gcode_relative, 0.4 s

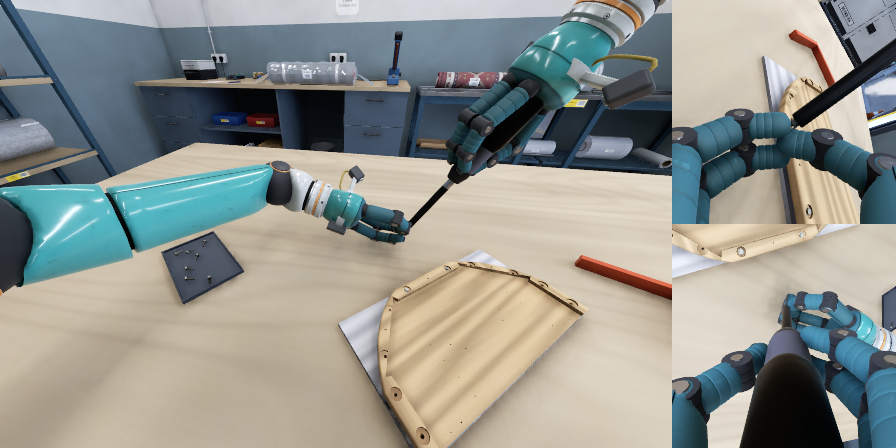R 523 -102 186, -3 44 -90, -51 77 40, 19, tips 0 -17 144, 12 19 146, -12 18 146. L 514 -40 58, 2 -95 -32, -62 -26 74, 0, tips 0 4 129, 12 -4 130, -12 -3 130. Base. Head 12 36. Camera 194 18 298, 79 16 -59, 20 -98 0

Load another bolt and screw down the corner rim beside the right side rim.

T1 G91 G1 X0.2 Y-0.5 Z-1.0 A-3.1 B12.4 C-25.7 S3.9
